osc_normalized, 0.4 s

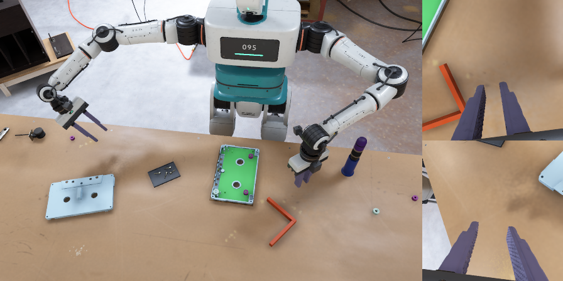R 349 -585 96, 0 52 -86, 79 -53 -32, 46. L 478 228 108, 0 0 -100, -63 78 0, 24. Base. Camera 1151 72 1210, -59 -14 -80, -16 99 -5

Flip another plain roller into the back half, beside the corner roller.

[-0.090, -0.566, -0.036, -0.413, -0.030, 0.086, 0.20, 0.002, 0.002, -0.001, 0.000, 0.000, 0.000, 0.63, 0.000, 0.000, 0.000]
